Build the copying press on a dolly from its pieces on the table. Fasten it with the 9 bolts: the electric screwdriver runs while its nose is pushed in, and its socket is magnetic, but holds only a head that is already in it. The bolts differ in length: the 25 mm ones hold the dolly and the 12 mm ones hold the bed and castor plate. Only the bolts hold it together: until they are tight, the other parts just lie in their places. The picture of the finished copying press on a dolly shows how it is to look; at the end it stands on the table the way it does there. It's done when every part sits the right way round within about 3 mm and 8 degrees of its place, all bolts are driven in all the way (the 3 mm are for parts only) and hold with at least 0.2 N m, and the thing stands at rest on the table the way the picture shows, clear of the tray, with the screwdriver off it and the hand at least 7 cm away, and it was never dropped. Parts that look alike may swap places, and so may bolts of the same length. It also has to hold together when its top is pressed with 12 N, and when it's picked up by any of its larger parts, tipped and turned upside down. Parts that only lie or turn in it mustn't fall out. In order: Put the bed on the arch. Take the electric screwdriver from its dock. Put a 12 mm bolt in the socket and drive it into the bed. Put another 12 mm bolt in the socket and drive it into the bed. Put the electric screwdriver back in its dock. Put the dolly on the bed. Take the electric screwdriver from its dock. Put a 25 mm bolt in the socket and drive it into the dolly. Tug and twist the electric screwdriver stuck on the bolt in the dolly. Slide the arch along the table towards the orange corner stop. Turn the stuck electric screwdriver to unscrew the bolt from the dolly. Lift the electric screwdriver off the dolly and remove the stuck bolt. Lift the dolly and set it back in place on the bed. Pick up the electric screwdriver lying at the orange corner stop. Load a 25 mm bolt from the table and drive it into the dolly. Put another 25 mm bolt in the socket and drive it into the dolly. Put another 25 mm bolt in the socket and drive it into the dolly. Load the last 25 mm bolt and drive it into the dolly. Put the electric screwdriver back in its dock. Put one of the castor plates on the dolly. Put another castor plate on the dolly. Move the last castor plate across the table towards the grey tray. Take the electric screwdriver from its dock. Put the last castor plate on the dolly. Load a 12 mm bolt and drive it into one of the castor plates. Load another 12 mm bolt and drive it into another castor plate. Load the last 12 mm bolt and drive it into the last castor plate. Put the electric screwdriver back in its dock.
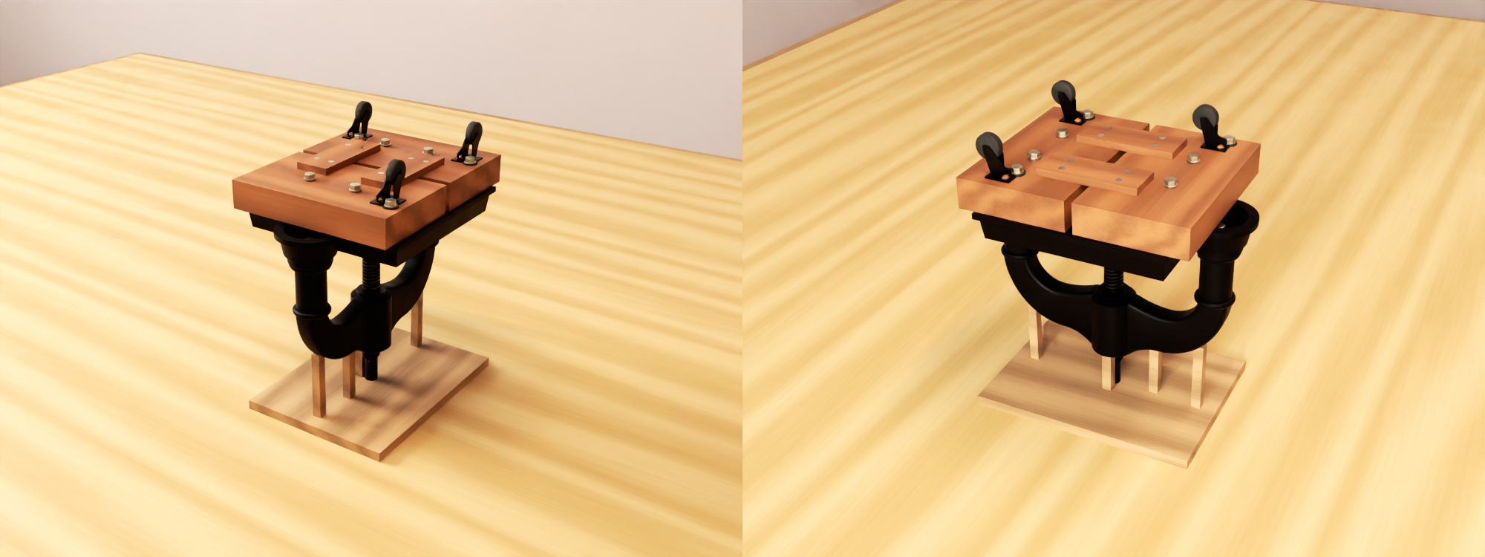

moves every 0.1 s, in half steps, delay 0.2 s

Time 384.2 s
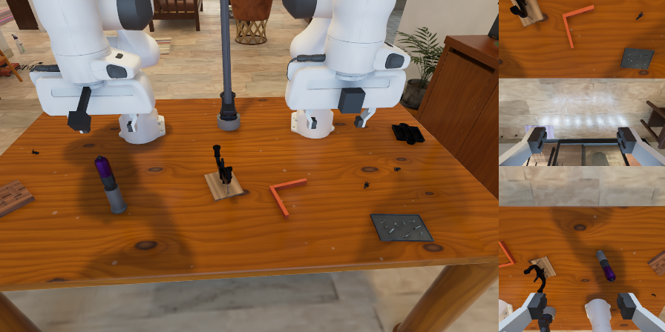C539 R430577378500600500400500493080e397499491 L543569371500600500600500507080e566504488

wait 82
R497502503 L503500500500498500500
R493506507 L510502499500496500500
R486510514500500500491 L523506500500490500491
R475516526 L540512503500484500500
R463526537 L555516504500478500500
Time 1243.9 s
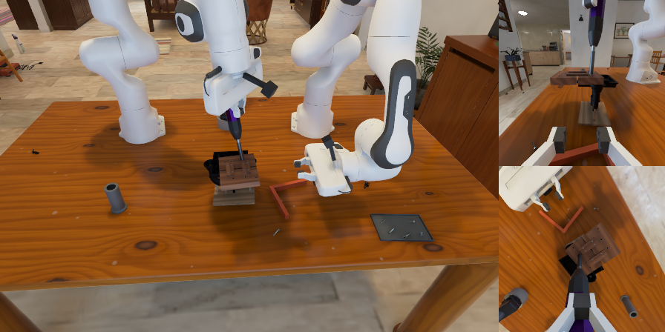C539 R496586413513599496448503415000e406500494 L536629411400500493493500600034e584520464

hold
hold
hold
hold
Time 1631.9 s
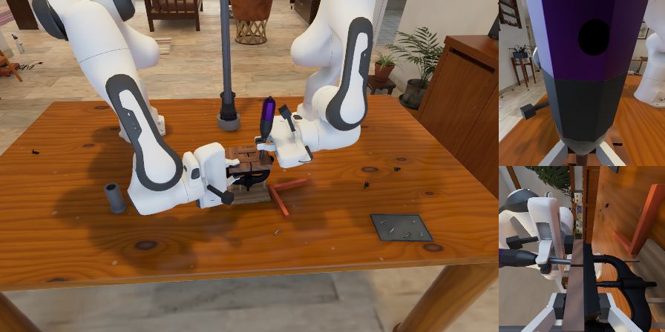C539 R495629412588500547500600500034e406532442 L507612419402503479479496598011e571505484

L501500501504470499500
L501500504504478499500
L501500504504488501500
hold
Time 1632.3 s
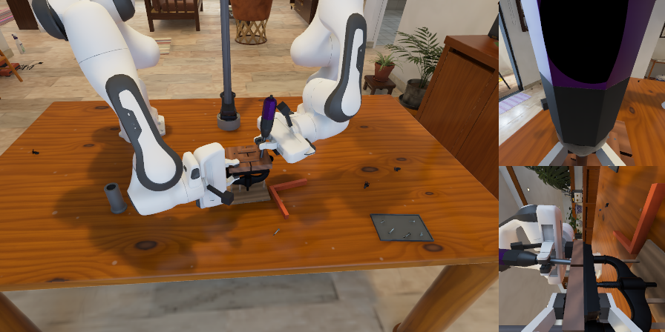C539 R494629412588500547500600500034e406532442 L507612418411504455455496589011e567502492

hold
hold
hold
hold
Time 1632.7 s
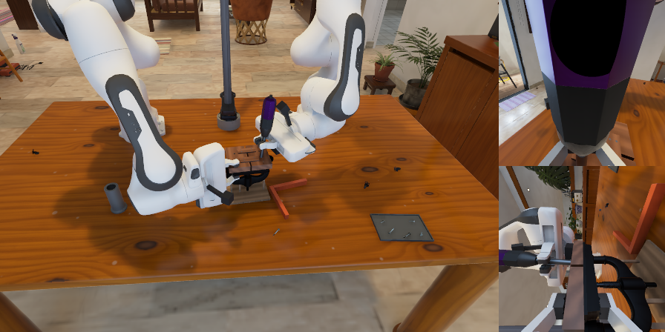C539 R494629412588500547500600500034e406532442 L507612418412504453453496588011e567502492

hold
hold
hold
hold
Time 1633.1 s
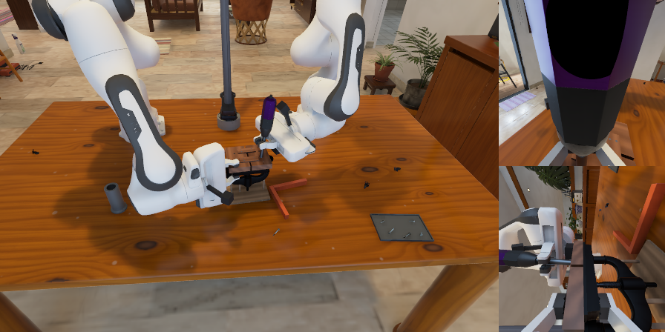C539 R494629412589500547500600500033e406532442 L507612418412504453453496588011e567502492

hold
hold
hold
hold
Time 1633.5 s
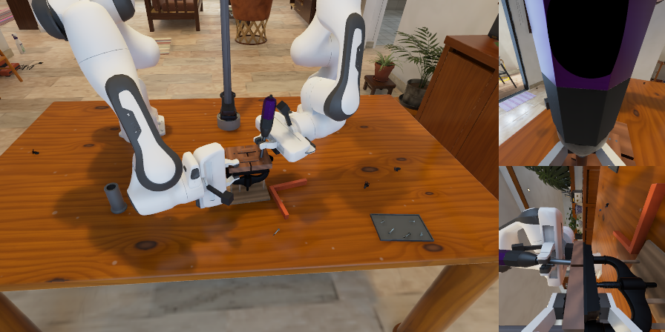C539 R494629412589500547500600500033e406532442 L507612418412503453453496588011e567502492

hold
hold
hold
hold
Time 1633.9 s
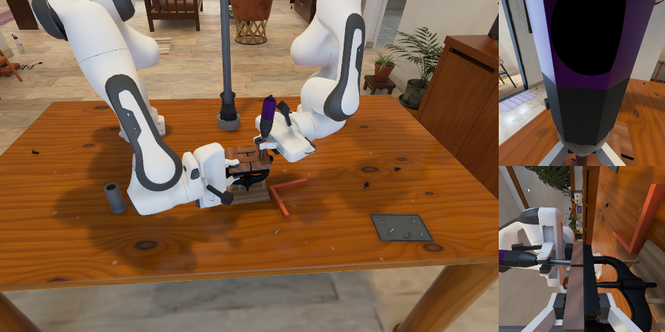C539 R494629412589500546500600500033e406532442 L507612418412503454453496588011e567502492

hold
hold
hold
hold
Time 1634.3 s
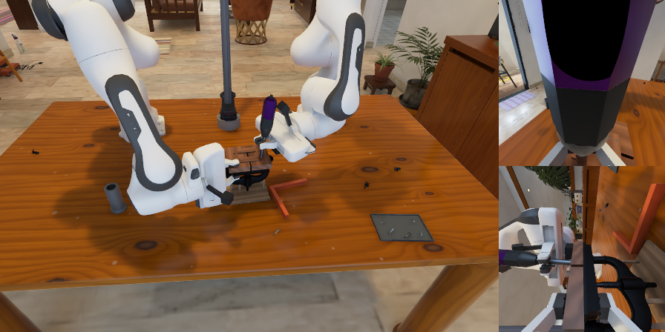C539 R494629412589500546500600500033e406532442 L508612418412504453453496588011e567502492

hold
hold
hold
hold
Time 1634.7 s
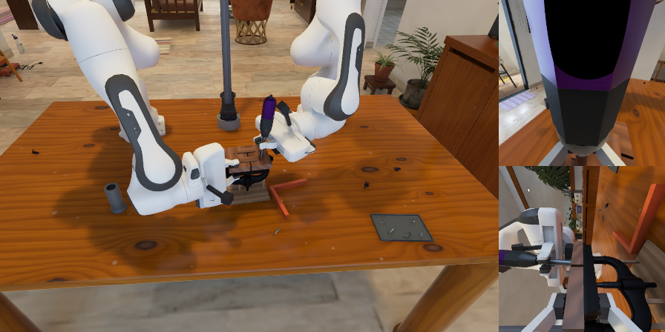C539 R494629412589500546500600500034e406532442 L508612418412504453453496588011e567502492

hold
hold
hold
hold
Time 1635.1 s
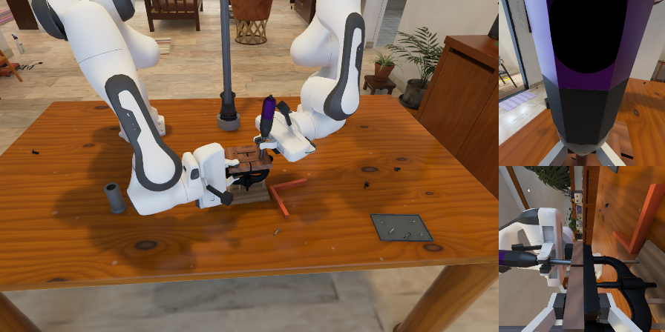C539 R494629412589500546500600500034e406532442 L507612418412504453453496588011e567502493

hold
L501502504
hold
hold
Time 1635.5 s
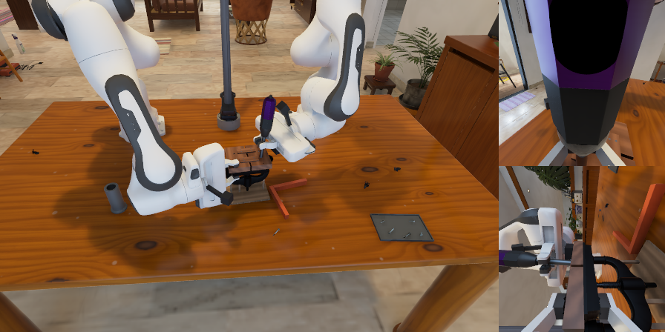C539 R494629412589500546500600500034e406532442 L507612418412504453453495588011e567502492

hold
hold
hold
hold
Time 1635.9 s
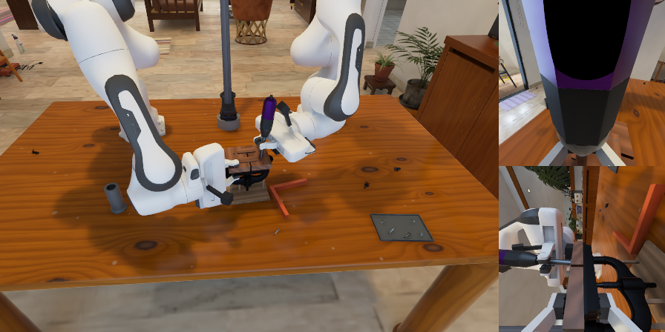C539 R494629412589500546500600500033e405532442 L507612418412504453453496588011e567502492

hold
hold
hold
hold
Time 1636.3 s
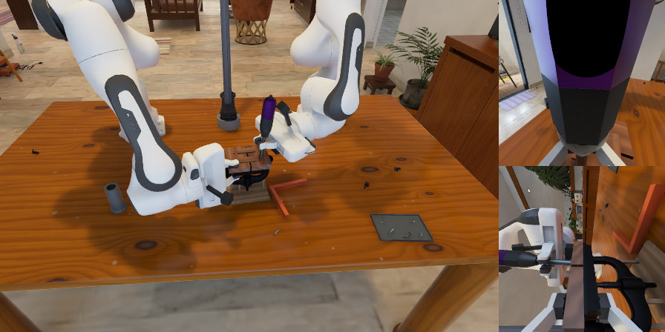C539 R494629412589500546500600500034e405532442 L507612418412504453453495588011e567502492

hold
hold
hold
hold
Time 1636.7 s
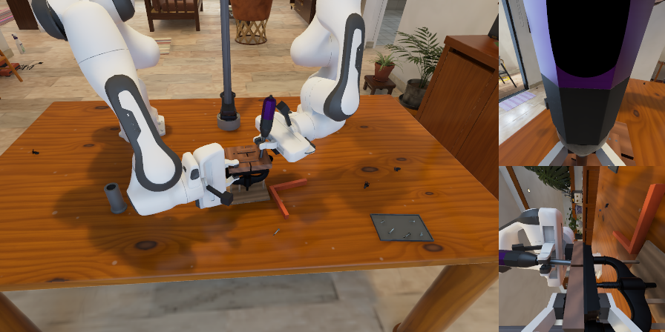C539 R494629412589500546500600500034e405532442 L507612418412504453453496588011e567502492

hold
hold
hold
hold
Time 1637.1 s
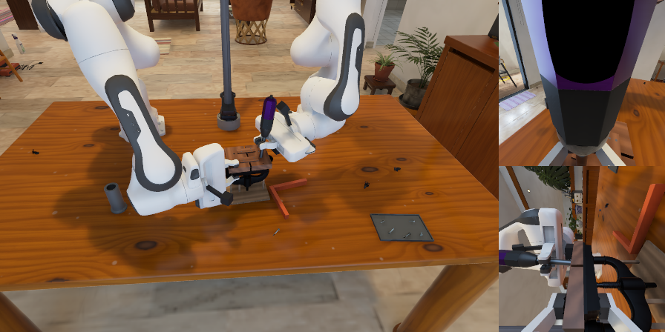C539 R494629412589500546500600501033e405532442 L507612419412504453453496588011e567502492

hold
hold
hold
hold
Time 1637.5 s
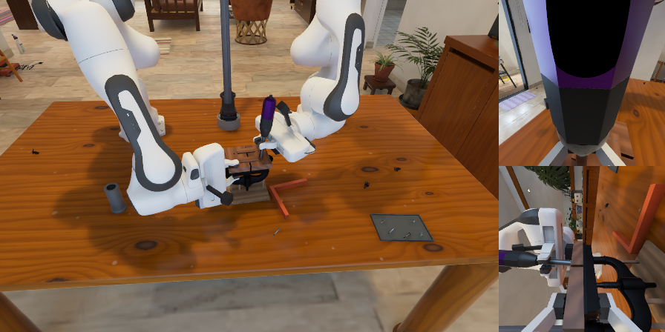C539 R494629412589500546500600500034e405532442 L507612418412504453453495588011e567502492

hold
hold
hold
hold
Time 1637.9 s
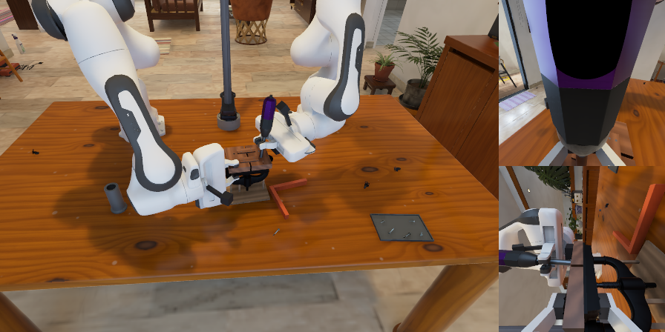C539 R494629411589500546500600501034e405532442 L507612418412504453453496588011e567502492

hold
hold
hold
hold
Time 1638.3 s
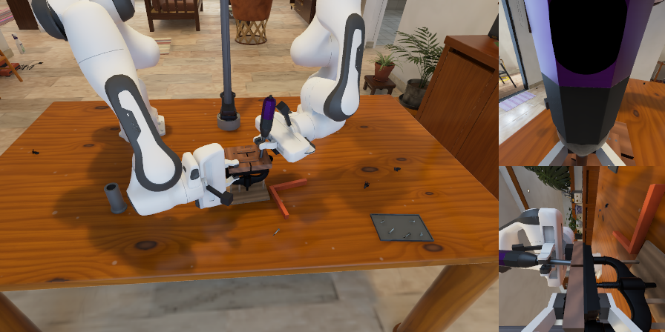C539 R494629411589500546500600500033e405532442 L507612418412504453453495588011e567502492

hold
hold
hold
hold
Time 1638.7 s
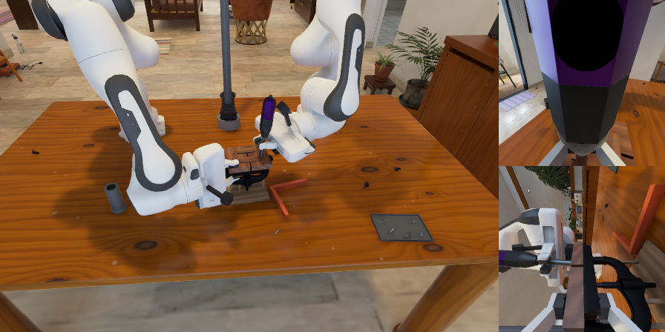C539 R494629411589500546500600500034e405532442 L507612418412504453453495588011e567502492

hold
hold
hold
hold
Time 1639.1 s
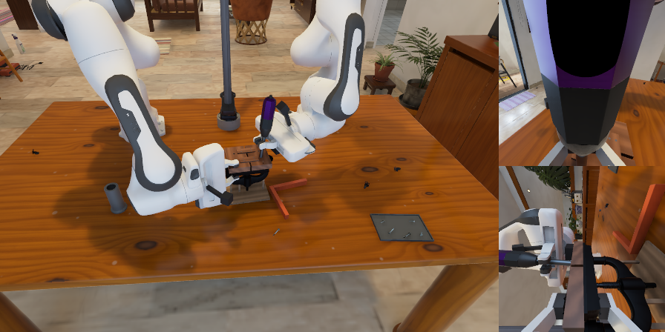C539 R494629411589500546500600500033e405532442 L507612418412504453453495588011e567502492

hold
hold
hold
hold
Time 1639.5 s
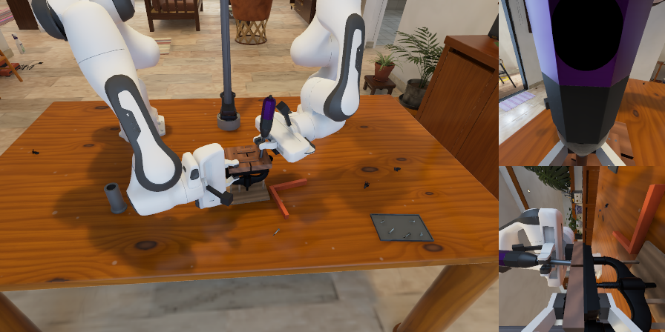C539 R494629411589500546500600500034e405532442 L507612418412503454453495588011e567502492

hold
hold
hold
hold
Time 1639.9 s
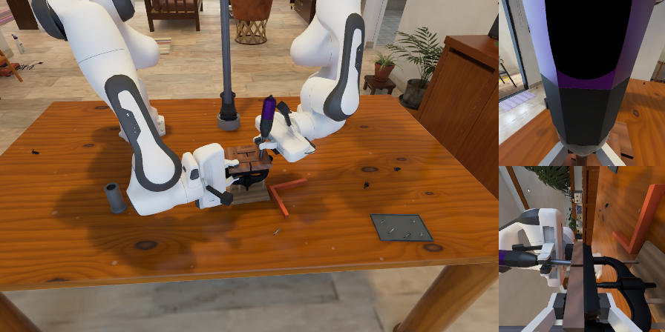C539 R494629411589500546500600500033e405532442 L507612418412504454453495588011e567502492

hold
hold
hold
hold
